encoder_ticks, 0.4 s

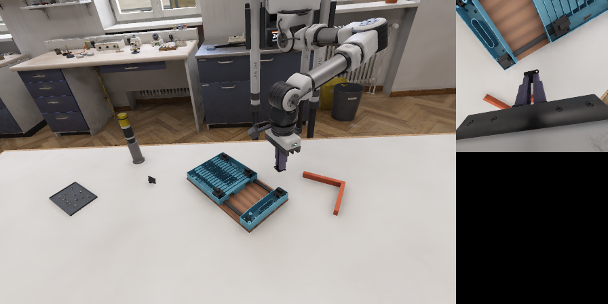R joints -35 99 103 94 82 77 5, 772 -102 89, 0 0 -100, -89 -46 0, 7. Torso joints 622. Base. Camera 1367 -194 573, -81 -9 -58, -5 100 -8
1655,3176,3220,3117,2977,2921,2108,7,622,0,0,2048

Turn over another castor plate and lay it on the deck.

1786,3155,3208,3070,2987,2935,2313,0,622,0,0,2048
